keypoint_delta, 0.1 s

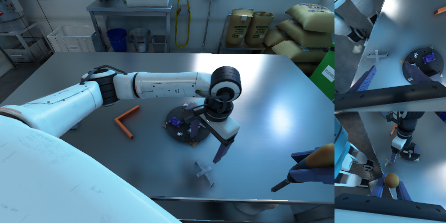R 276 315 135, -42 87 27, 54 0 84, 34. L 127 467 271, 1 100 0, -54 0 84, 104. Base. Head 33 47. Camera 1325, 0 74 68, 100 0 0

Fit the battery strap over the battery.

R500499500518500528482500471 L502506460504500502492500495 B500500500 E499500
